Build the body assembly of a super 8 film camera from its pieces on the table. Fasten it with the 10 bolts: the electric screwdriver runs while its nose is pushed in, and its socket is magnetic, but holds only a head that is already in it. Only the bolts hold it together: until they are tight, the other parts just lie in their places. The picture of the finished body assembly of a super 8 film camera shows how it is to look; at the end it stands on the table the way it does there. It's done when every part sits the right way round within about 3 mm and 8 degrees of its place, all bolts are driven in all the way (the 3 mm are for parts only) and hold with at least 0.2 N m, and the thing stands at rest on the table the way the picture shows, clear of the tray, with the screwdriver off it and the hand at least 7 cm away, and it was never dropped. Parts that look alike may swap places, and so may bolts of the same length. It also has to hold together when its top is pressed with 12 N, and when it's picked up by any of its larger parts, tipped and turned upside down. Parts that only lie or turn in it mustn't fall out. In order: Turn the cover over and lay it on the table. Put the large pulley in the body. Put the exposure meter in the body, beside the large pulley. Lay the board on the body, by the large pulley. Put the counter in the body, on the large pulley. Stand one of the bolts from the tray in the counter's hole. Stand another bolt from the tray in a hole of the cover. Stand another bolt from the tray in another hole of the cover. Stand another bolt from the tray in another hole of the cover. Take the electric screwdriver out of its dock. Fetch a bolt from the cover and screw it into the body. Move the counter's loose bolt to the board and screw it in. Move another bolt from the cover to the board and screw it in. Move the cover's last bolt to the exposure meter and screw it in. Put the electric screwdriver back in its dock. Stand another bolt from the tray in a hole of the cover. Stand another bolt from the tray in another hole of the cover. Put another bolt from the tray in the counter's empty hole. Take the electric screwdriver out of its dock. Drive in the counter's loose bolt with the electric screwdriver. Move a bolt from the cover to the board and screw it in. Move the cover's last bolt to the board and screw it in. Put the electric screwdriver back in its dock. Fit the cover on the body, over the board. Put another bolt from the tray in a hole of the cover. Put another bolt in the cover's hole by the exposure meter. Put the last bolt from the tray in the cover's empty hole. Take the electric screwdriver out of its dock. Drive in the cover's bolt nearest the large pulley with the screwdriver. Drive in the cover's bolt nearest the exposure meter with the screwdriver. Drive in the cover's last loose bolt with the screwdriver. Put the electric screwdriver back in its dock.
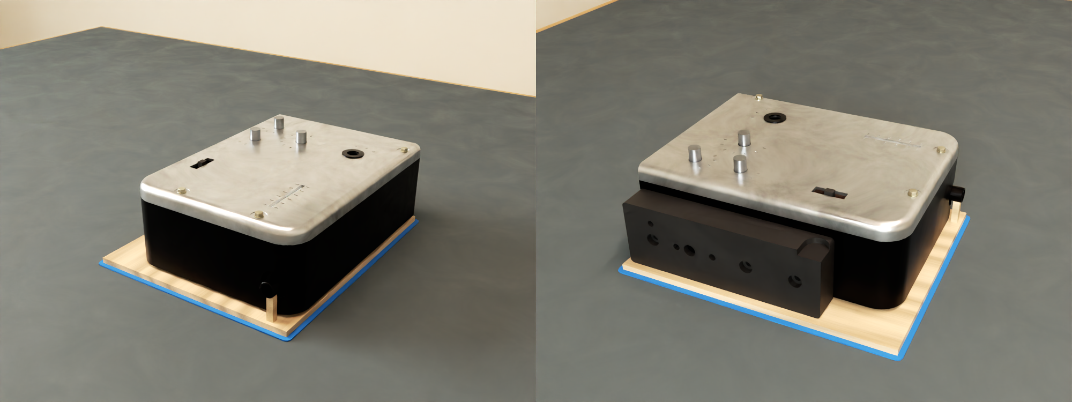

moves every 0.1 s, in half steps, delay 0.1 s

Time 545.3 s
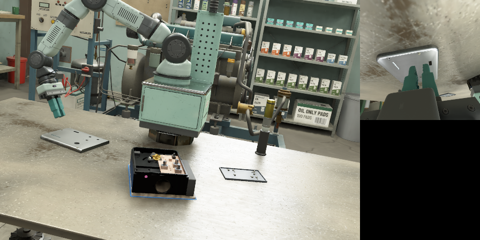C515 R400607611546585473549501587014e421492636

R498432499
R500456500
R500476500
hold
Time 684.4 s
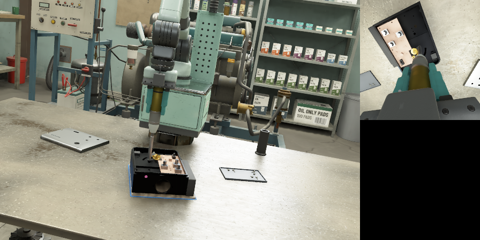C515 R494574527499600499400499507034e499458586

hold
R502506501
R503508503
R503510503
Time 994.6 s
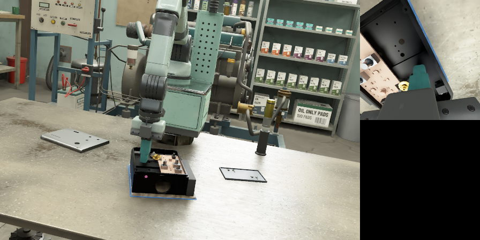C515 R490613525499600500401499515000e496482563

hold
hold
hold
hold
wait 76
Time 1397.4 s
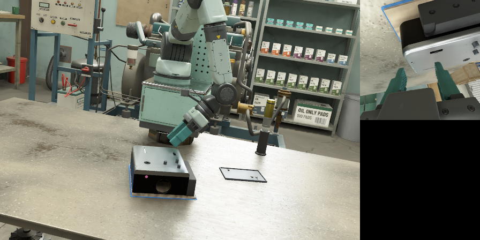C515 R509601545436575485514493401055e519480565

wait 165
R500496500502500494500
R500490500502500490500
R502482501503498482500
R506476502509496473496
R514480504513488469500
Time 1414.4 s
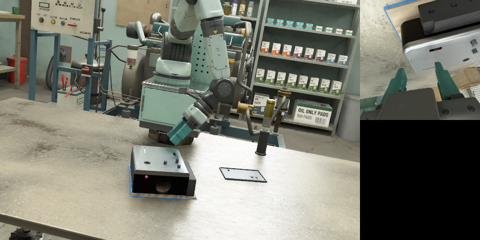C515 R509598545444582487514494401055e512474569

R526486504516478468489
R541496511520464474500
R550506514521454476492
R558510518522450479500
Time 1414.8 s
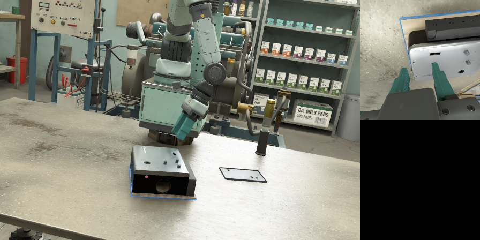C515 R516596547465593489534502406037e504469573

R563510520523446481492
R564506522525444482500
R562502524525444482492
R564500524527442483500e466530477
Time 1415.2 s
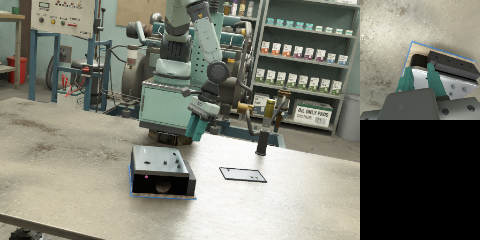C515 R529598551482598496569510428021e499472571

R562500524526442485494
R559504525525444487500
R559508525527444487500
R558520526527444487500
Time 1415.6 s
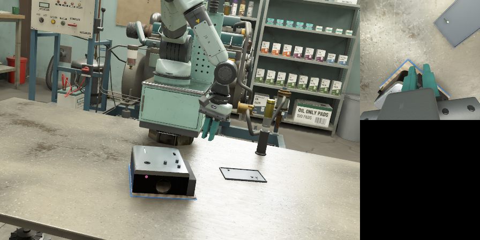C515 R544598557492599512595511470014e494481564

R558534528527444487500
R553552529526446489500
R548564524525450491503
R540566519520460493500
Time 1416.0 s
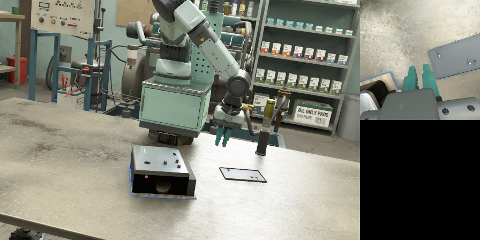C515 R554607563492596527600506507014e498499554

R533564514518466494500e531588472
R522546509510476496495
R515530506505486498500
R507514503503494499500
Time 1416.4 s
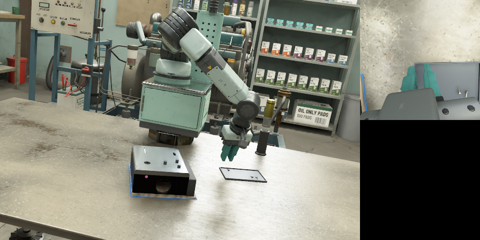C515 R561618565489593535596501529017e504513549

R502504501500498500506
R500500500500500500500
R500500500
hold
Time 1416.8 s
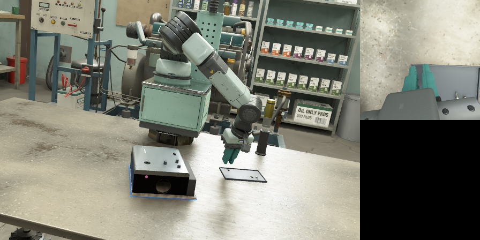C515 R561619566488593536595500531012e505514549

hold
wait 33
R500500500502500501500
R503502499506500500500
R503504499514500504500
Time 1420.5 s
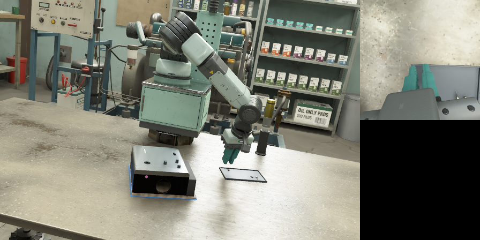C515 R561620565488591539595500531012e505515549

R503506499523502507500
R503508499532502511500
R503510497540502512500
R505512498540502512500
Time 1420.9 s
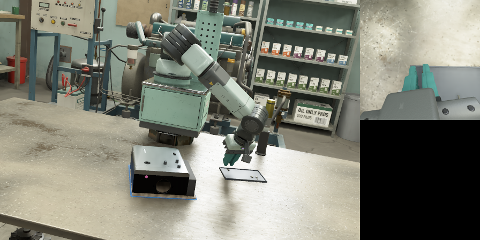C515 R562621565482578560596500529012e508527548

R503512497533500509500
R501510498523500507500
R499506497513500505500
R501504498
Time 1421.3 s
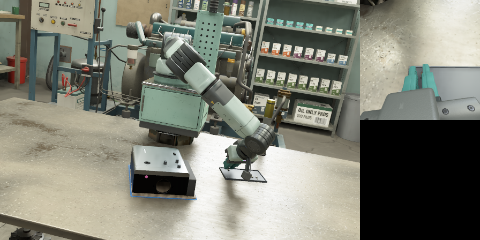C515 R562623564478567571596500529012e513537548

hold
hold
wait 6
R500502500
R502504501
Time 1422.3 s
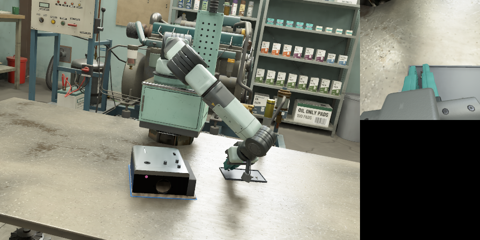C515 R562623564478567571596500529012e513538548

R501504503
R499504502
R498506499
R500506500
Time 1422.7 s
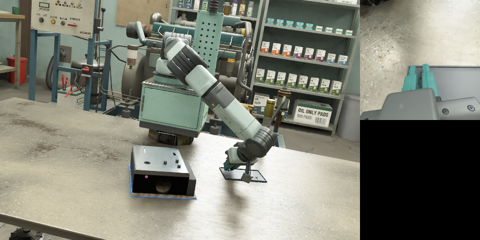C515 R562624565478567571596500529012e514538548

R500500500
hold
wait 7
R500500500500500500488
hold
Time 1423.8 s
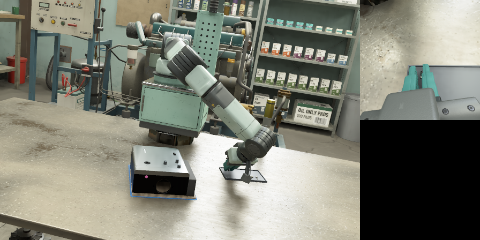C515 R562624565478567571596500529012e514538548

hold
hold
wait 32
R500498500
R500492500
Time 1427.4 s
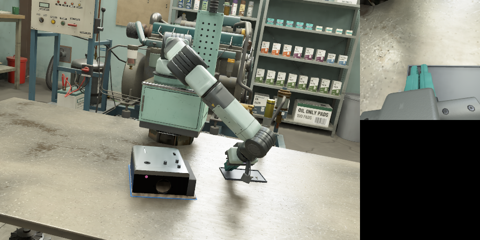C515 R562624565478567571596500529006e514538548

R500484500500502500500
R497470497501504503500
R494458493501508507500
R489448489500518515500
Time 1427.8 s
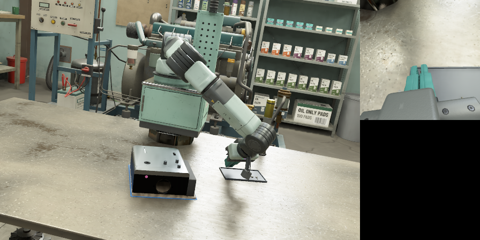C515 R562617564479566572597504525006e512534548

R483442484501528524500
R473440476501538533500
R469444470501544539500
R467446465501548544500
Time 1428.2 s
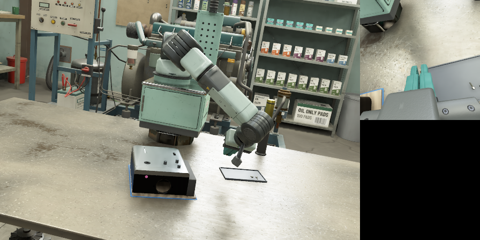C515 R557605559484562577597525500006e507524548

R466452466501548544500
R464454466501548544500
R466458468501548544500
R466466466501548544500
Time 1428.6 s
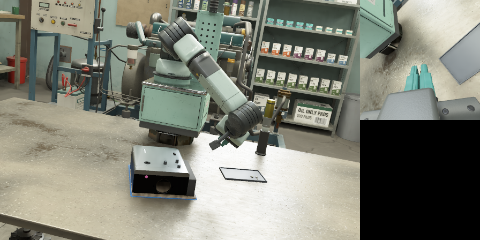C515 R549595552493558581577555467006e503516549

R466474466503546545500
R466480466504548543500
R466488466504548543500
R464494466504548543500
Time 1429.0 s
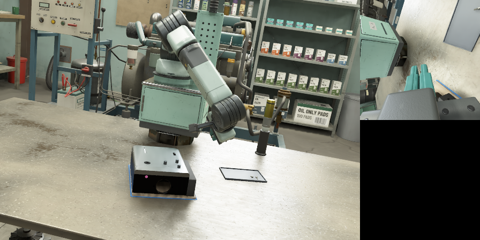C515 R542591544504556583540575448006e499513550

R464496468503548545500
R464498468504548543500
R464500468504550543500
R460500466505552541500
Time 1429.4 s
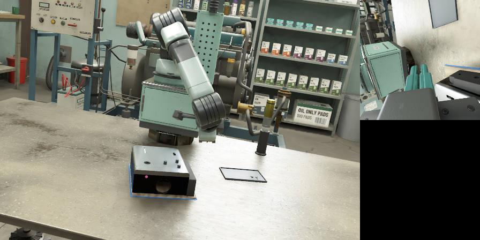C515 R535590537516557581493582444006e496511550

R460502466505550541500
R461504464507550540500
R461504464507552540500
R458502465508552538500
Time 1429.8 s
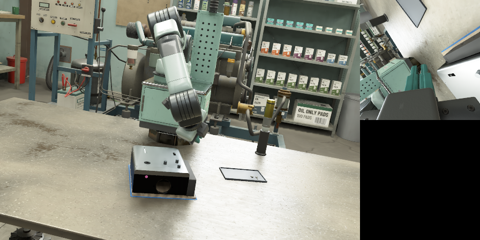C515 R526591529529560575450576459006e492510551

R456500464508552538500
R456502464509554536500
R457502467509554536500
R456504466508554534500
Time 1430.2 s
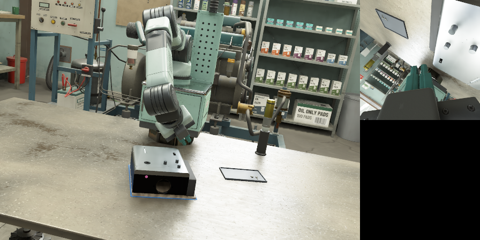C515 R517591522540565565420559490006e488509552

R456504466508556534500
R455506468509556530500
R453506467510556528500
R451510467510558528500
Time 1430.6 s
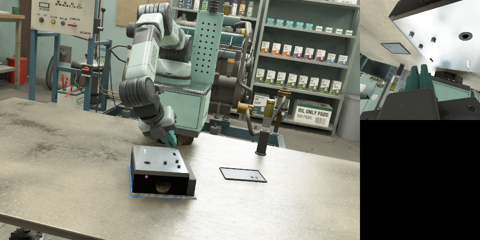C515 R507592514548571551412538529006e483507553

R448516468510560528500
R448518468509560525500
R448518468510560524500
R448518468509560521500
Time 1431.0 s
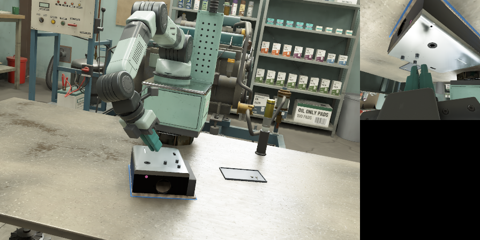C515 R496596507553578534429519568006e479506555

R444518468509562519500
R449518472508556516500
R454520474505550513500
R465522481504540510500
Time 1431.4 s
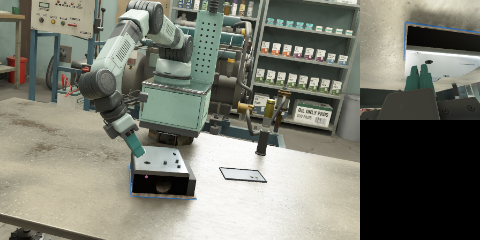C515 R485600501554583516462507592006e475506556

R475520487503528508500
R490518494500514504500
R497514497
hold
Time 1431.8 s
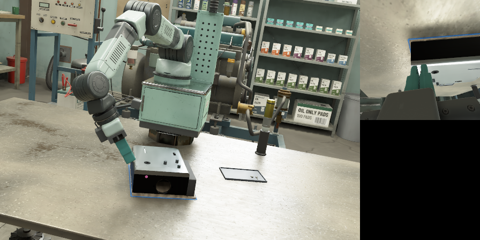C515 R482604499552585510475504597006e474507556

R500502500500500500500
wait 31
R502502501
R504504502
R506504502
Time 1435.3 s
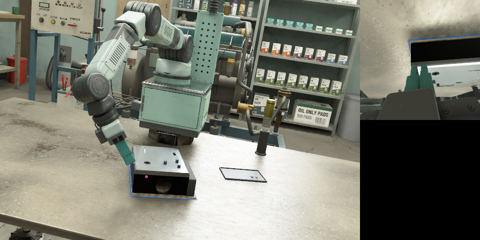C515 R482604499552585510475504597006e474507556

R507506503
R507506503
R507506503
R506504502
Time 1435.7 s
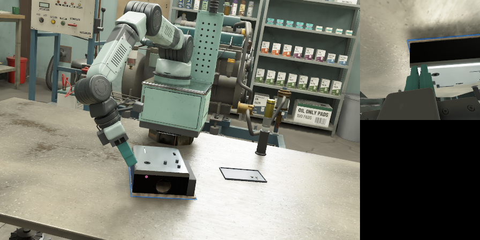C515 R484606500552585510475504597006e475507556

R504504502
R502506501
R500506500
R500506500
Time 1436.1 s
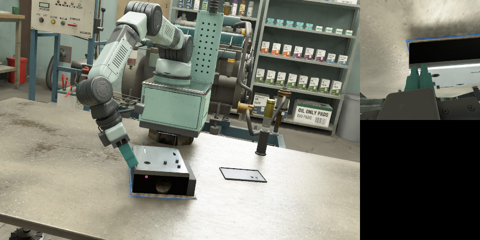C515 R484607500552585510475504597006e475508556

R500504500
hold
hold
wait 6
R500500500500500500515
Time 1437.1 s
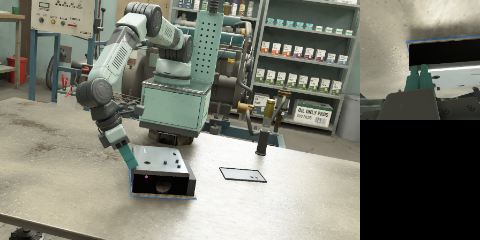C515 R484607500552585510475504597006e475508556

R500500500500500500504
hold
hold
hold
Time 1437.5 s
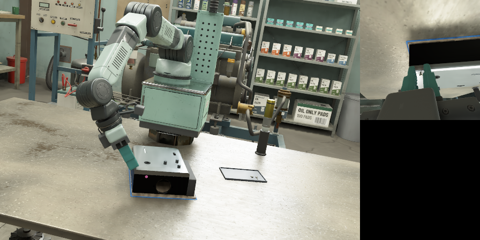C515 R484607500552585510475504597010e475508556

hold
hold
hold
hold
